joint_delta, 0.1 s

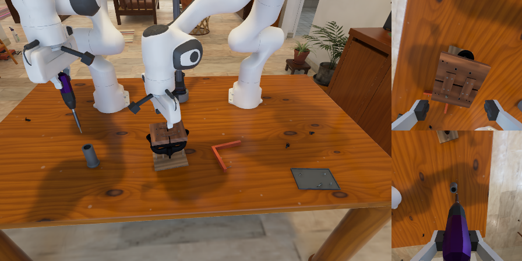R joints -9 -26 11 141 6 61 -86, 480 -337 357, 5 1 -100, 99 -10 5, 32. L joints -2 22 50 117 -22 50 -184, 476 -56 213, 0 0 -100, -90 -44 0, 80. Camera 1118 3 669, -78 6 -63, 7 100 1

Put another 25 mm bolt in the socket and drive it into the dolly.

R500499501500499500501491 L462454503538542492533500
